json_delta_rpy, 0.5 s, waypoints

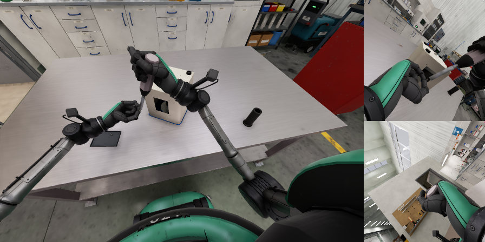R 435 47 358, -27 89 36, 92 13 37, 0, tips 37 65 102, 20 36 70, 5 35 70, -9 30 68, -21 28 67. L 478 58 136, -18 -97 -15, -98 19 -6, 0, tips 18 -41 105, 19 -54 107, 7 -45 63, -10 -43 56, -22 -42 51. Base. Camera 139 -18 509, 57 -15 -81, -22 -98 3

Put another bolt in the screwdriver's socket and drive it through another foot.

{"right": {"position": {"x": -0.4, "y": 0.2, "z": 0.7}, "rotation": {"roll": -0.3, "pitch": -0.2, "yaw": 0.0}, "thumb": {"thumb_x": -2.3, "thumb_y": 7.2, "thumb_z": -4.2}, "index": {"index_x": 1.0, "index_y": 6.0, "index_z": -18.0}, "middle": {"middle_x": -0.8, "middle_y": 7.1, "middle_z": -14.8}, "ring": {"ring_x": -1.3, "ring_y": 10.0, "ring_z": -20.0}, "little": {"little_x": -1.8, "little_y": 12.1, "little_z": -20.0}}, "left": {"position": {"x": -1.4, "y": -1.6, "z": 4.6}, "rotation": {"roll": -5.0, "pitch": 1.1, "yaw": 0.0}, "thumb": {"thumb_x": 1.0, "thumb_y": -6.0, "thumb_z": -3.0}, "index": {"index_x": 1.0, "index_y": 5.0, "index_z": -3.0}, "middle": {"middle_x": 0.0, "middle_y": 0.5, "middle_z": 0.4}, "ring": {"ring_x": -0.5, "ring_y": 0.3, "ring_z": 0.4}, "little": {"little_x": 0.4, "little_y": 0.0, "little_z": -0.1}}, "base": {"forward": 0.1, "left": 0.0, "turn_left": 0.0}}
